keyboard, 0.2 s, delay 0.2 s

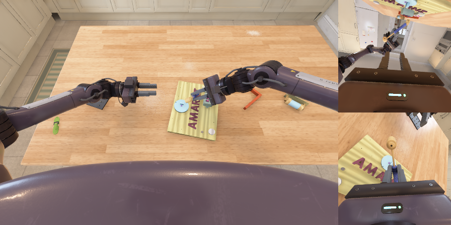R 114 560 376, -69 70 17, -36 -54 76, 14. L -65 521 383, 100 -3 -2, 2 10 99, 29. Base. Head 0 62. Camera 688, 0 88 47, 100 0 0

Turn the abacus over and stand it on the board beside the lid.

R> d27 f14 s3 i5 q7 l13 x14
